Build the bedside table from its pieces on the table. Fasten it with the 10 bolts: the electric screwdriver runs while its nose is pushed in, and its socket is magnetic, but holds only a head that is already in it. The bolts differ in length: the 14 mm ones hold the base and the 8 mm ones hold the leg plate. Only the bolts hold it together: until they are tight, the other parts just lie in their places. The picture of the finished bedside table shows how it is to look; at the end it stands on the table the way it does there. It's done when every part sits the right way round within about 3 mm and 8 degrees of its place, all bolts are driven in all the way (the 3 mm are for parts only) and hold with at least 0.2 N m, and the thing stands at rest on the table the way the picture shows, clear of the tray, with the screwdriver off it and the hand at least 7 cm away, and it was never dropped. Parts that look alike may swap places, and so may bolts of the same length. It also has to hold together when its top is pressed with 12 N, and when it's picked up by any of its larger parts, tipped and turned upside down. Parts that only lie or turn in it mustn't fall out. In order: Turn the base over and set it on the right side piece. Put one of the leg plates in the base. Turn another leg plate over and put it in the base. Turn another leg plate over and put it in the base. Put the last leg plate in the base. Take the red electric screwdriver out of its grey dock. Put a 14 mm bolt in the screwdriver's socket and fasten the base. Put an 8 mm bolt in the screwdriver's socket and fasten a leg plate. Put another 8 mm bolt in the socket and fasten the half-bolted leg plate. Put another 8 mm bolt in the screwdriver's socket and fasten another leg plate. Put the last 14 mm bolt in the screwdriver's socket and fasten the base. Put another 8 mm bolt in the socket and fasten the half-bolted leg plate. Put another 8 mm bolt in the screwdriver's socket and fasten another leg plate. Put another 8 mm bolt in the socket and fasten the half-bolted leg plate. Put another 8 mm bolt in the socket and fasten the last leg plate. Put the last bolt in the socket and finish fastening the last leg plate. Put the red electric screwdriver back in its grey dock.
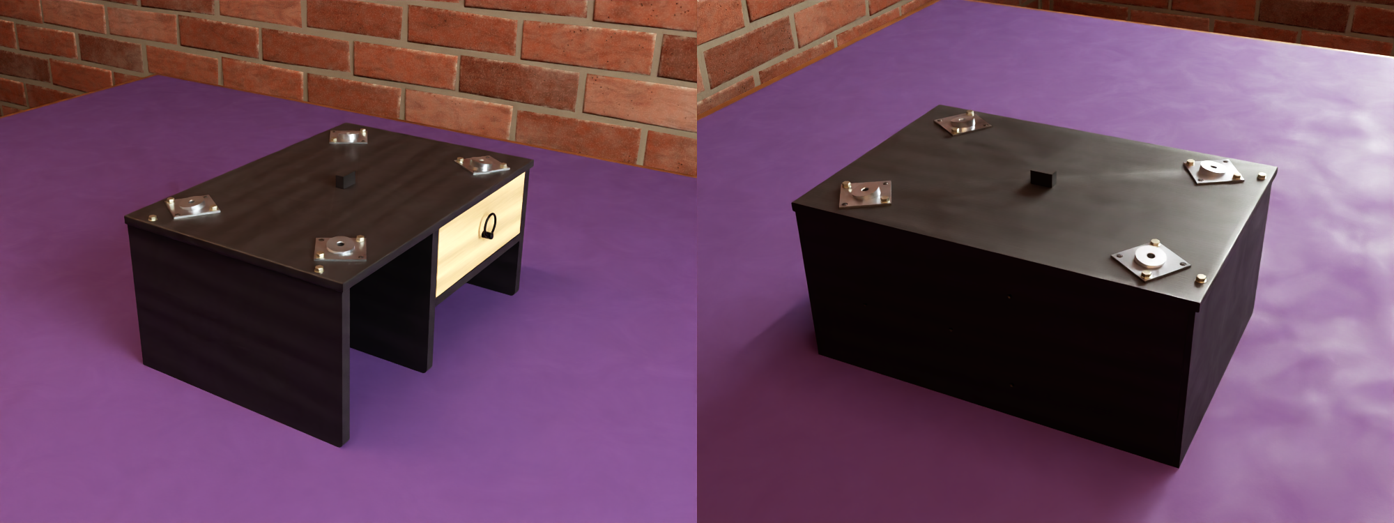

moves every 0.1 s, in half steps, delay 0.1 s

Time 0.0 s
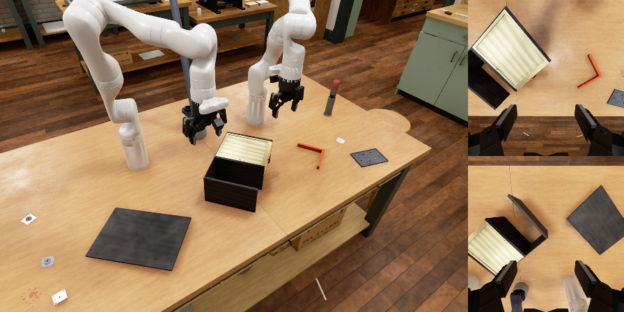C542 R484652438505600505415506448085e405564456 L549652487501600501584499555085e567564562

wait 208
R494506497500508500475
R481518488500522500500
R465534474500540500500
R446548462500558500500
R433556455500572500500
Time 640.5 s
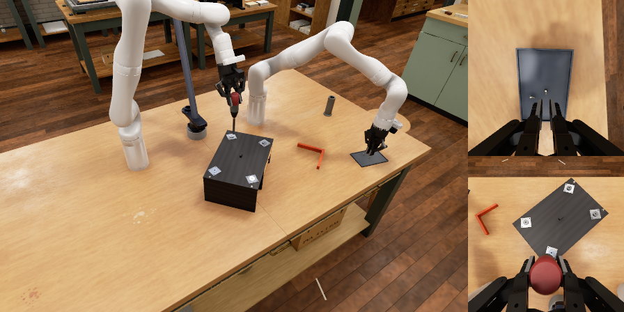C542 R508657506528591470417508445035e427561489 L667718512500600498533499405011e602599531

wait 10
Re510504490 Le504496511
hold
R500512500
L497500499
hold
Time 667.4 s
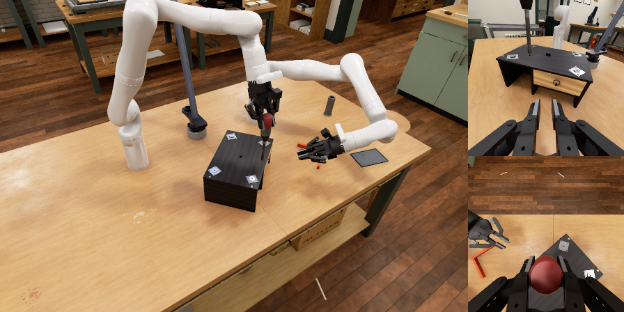C542 R531647449528591471417508445035e433565471 L582686470415553502493484598018e625626541

R462510441 L591462519536474445500
R480524468 L589462519538466449504
R495524491 L586462518538458453500
R500514500 L583462517538452458500
L574468518537450463500
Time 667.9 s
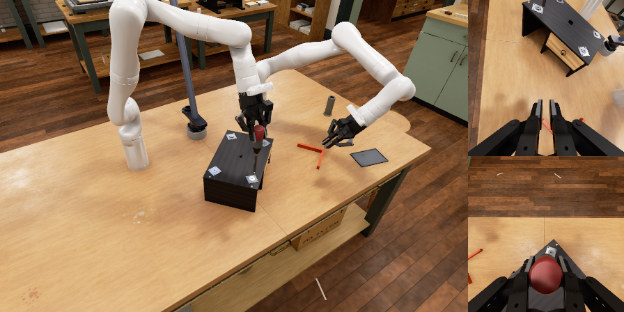C542 R528651442528591470417507445035e429564469 L604677474444583501448464577011e611600544

L567474517532448471500
R500498500 L558484518529444474500
L555492520527442475500
L551500522524442477500
L551510524522442478500
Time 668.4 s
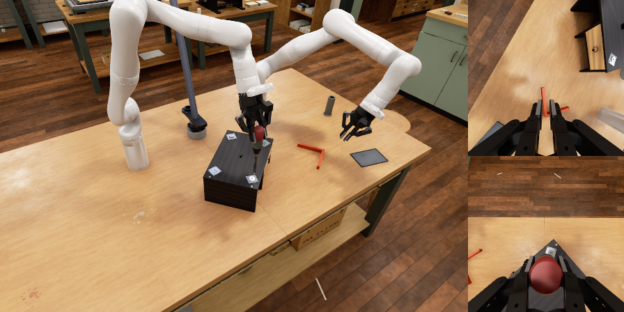C542 R528651442528591470417507445035e429564469 L621675479464593500411465528011e602590546

L544514521521442481500
L538518522518442483500
L537526525516440484500
L537528525514440485500
L533528522513440486500
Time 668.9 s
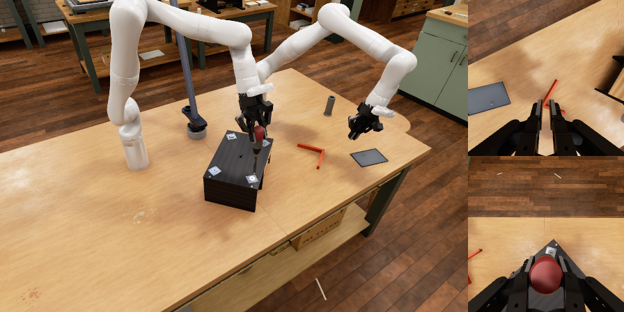C542 R528651442528591470417507445035e429564469 L631681485476597499406477477011e597585546

L534526524514438488500
L533524522512436489500
L532526523508436491500
L532526523507436489500
L531524522508436491500
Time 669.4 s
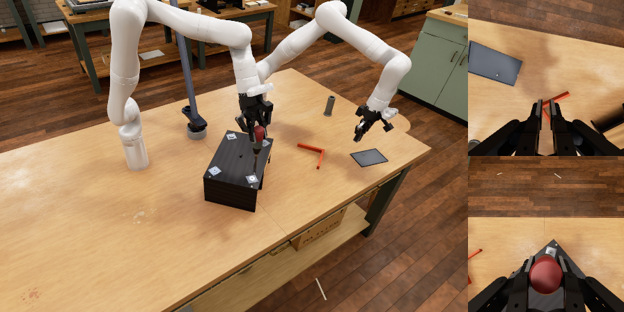C542 R528651442528591470417507445035e429564469 L641688494486599498434490425011e594583545

L529524518507438492500
L531524522505436493500
L527524519505436493500
L527522519506434494500
L525524520504434495500
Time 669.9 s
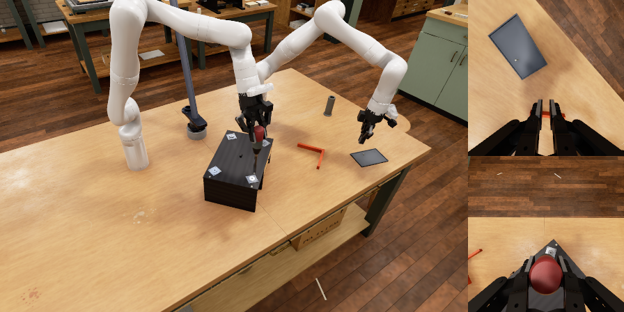C542 R528651442528591470417507445035e429564469 L649694501493600498488497401011e592584541

L528524521503434494500
L524524518502434496500
L527522519502434496500
L529520523502434496500
L526520517501434497500
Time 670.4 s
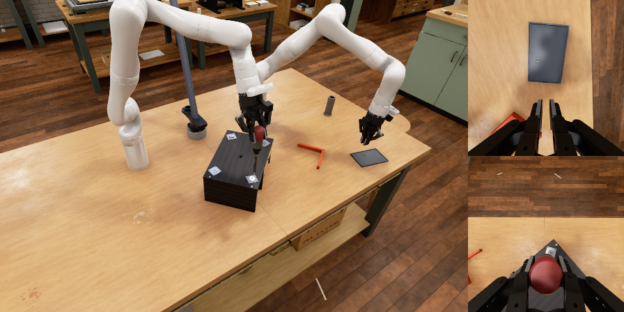C542 R528651442528591470417507445035e429564469 L655700508498600498549499413011e592586537

L524522518501432497500
L524522518501432497500
L523518517501434497500
L522522518502434499500
L521528516502436499500e513520486
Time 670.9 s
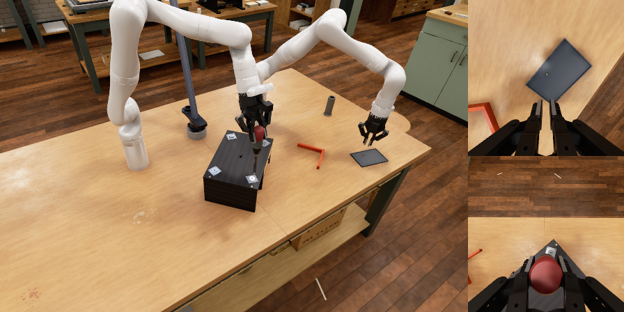C542 R528651442528591470417507445035e429564469 L659706514501600499591499458011e594590533

L520542514502444499500
L521550513500454500500
L511552507500472500500
L506540503
L501522497
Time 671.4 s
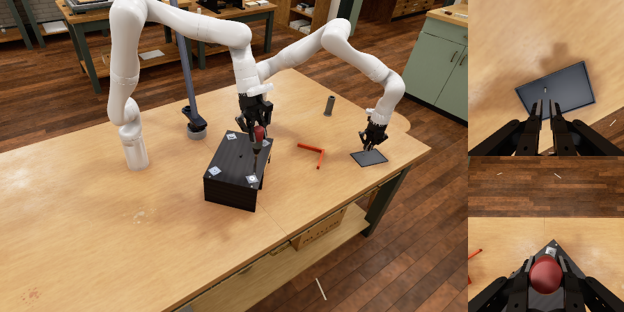C542 R528651442528591470417508445035e429564469 L661717516502600500600498492011e599598529

L497508499500500500500
L502498499
hold
hold
hold
hold
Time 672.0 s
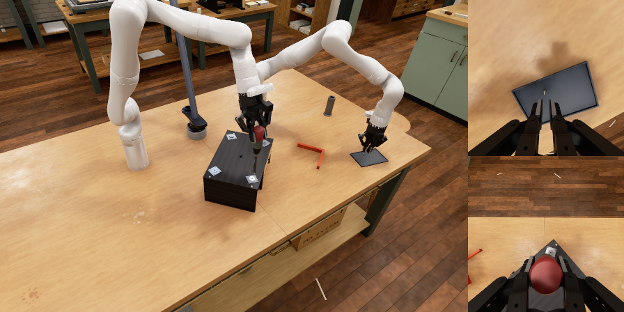C542 R528651442528591470417507445035e429564469 L661719516502600500600498492011e599598529

hold
hold
hold
hold
hold
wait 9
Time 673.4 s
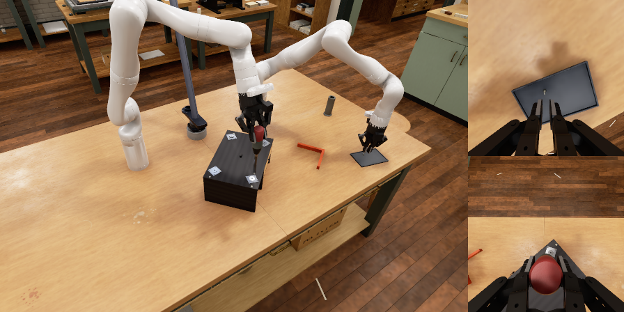C542 R528651442528591470417507445035e429564469 L661718516502600500600498492011e599598529

hold
hold
hold
hold
hold
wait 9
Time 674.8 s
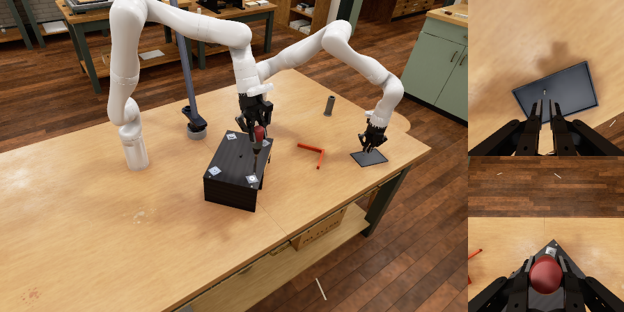C542 R528651442528591470417507445035e429564469 L661718516502600500600498492011e599598529

hold
hold
hold
hold
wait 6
R500500500 L498506501500502500500
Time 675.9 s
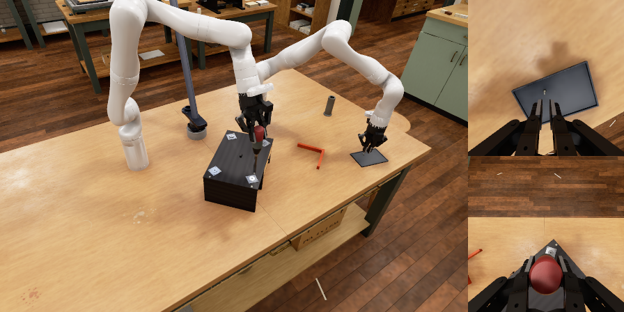C542 R528651442528591470417507445035e429564469 L661719516502600500600498492011e599598529

R500502500 L497510499
L496512500500502500500
R500502500 L497512499500504500500
R500502500 L498512501
R500504500 L498512501500502500500
